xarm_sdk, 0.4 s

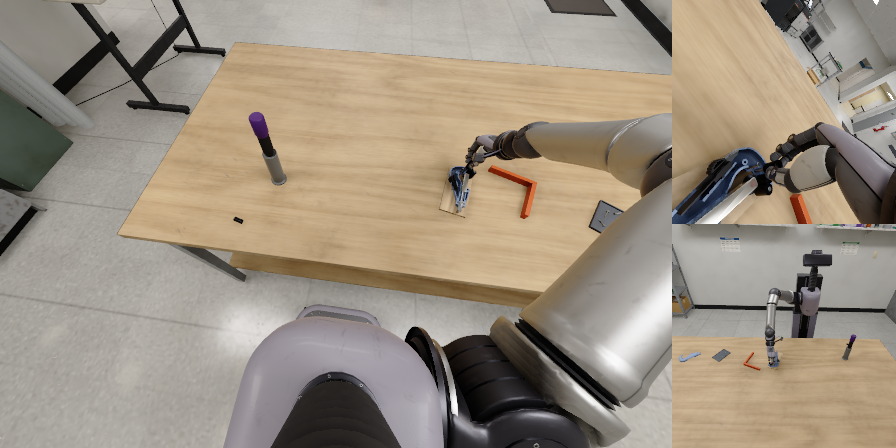R 607 -320 60, 1 -2 -100, 99 10 1, 5, tips 13 29 105, 20 46 105, 6 47 105, -8 36 47. Base. Head 8 64. Camera 112 6 566, 43 6 -90, 14 -99 0
arm.set_servo_cartesian([607.4, -319.8, 60.0, 179.3, 1.0, 95.8])
arm.set_gripper_position(56)
arm.move_thumb(13.1, 28.7, 104.5)
arm.move_index(19.6, 46.0, 105.0)
arm.move_middle(5.8, 47.1, 105.2)
arm.move_ring(-8.5, 36.0, 46.6)
base.move(0.0, 0.0, 0.0)
head.move(7.9, 64.0)

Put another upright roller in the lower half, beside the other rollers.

arm.set_servo_cartesian([609.0, -317.3, 58.4, 179.3, 1.0, 95.8])
arm.set_gripper_position(0)
arm.move_thumb(12.2, 39.8, 101.2)
arm.move_index(19.6, 44.3, 104.6)
arm.move_middle(4.9, 38.3, 100.6)
arm.move_ring(-8.5, 36.1, 46.5)
base.move(0.0, -0.1, 0.0)
